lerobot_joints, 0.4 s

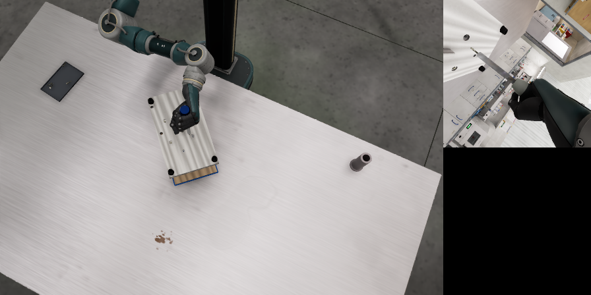R joints 65 -2 -76 93 -13 -81 -20, 615 180 318, 89 -45 -9, 43 89 -15, 0, tips 35 64 102, 20 38 67, 5 37 67, -10 33 63, -22 32 60. Torso joints 694. Base. Camera 885 477 1310, -28 -13 -95, -44 90 1
{"j1.pos": 64.7, "j2.pos": -1.6, "j3.pos": -75.9, "j4.pos": 93.3, "j5.pos": -13.2, "j6.pos": -80.7, "j7.pos": -20.3, "grip.pos": 0, "thumb_x.pos": 35.0, "thumb_y.pos": 64.2, "thumb_z.pos": 102.2, "index_x.pos": 20.1, "index_y.pos": 37.9, "index_z.pos": 67.3, "middle_x.pos": 5.1, "middle_y.pos": 36.7, "middle_z.pos": 67.4, "ring_x.pos": -9.7, "ring_y.pos": 33.2, "ring_z.pos": 62.8, "little_x.pos": -21.9, "little_y.pos": 31.6, "little_z.pos": 59.7, "t1.pos": 694.4, "forward.pos": 0.0, "left.pos": 0.0, "turn_left.pos": 0.0}

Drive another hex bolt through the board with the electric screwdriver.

{"j1.pos": 64.1, "j2.pos": -1.8, "j3.pos": -77.0, "j4.pos": 94.1, "j5.pos": -13.8, "j6.pos": -79.6, "j7.pos": -18.7, "grip.pos": 0, "thumb_x.pos": 34.5, "thumb_y.pos": 65.4, "thumb_z.pos": 101.4, "index_x.pos": 20.2, "index_y.pos": 44.8, "index_z.pos": 57.3, "middle_x.pos": 4.7, "middle_y.pos": 44.5, "middle_z.pos": 61.0, "ring_x.pos": -10.9, "ring_y.pos": 42.0, "ring_z.pos": 55.5, "little_x.pos": -21.9, "little_y.pos": 41.5, "little_z.pos": 48.5, "t1.pos": 694.3, "forward.pos": 0.1, "left.pos": -0.1, "turn_left.pos": 0.0}
